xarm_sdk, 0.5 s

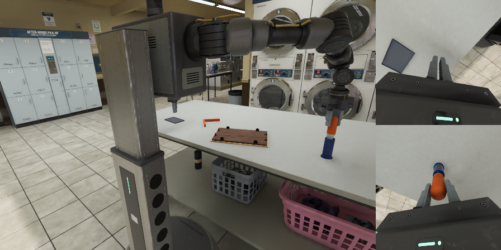R 551 -572 172, -1 0 -100, 68 -73 -1, 34. L 441 332 132, 0 0 -100, -95 -31 0, 6. Base. Camera -520 -654 492, 70 63 -32, 66 -75 -5
right.set_servo_cartesian([551.0, -571.6, 172.0, -179.6, 0.1, 43.0])
right.set_gripper_position(261)
left.set_servo_cartesian([440.6, 331.7, 131.8, 179.8, 0.2, -72.1])
left.set_gripper_position(49)
base.move(0.0, 0.0, 0.0)

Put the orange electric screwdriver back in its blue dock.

right.set_servo_cartesian([551.3, -572.6, 164.0, -179.6, 0.1, 43.0])
right.set_gripper_position(187)
left.set_servo_cartesian([440.5, 331.9, 131.8, 179.8, 0.1, -72.1])
left.set_gripper_position(63)
base.move(0.1, 0.0, 0.0)
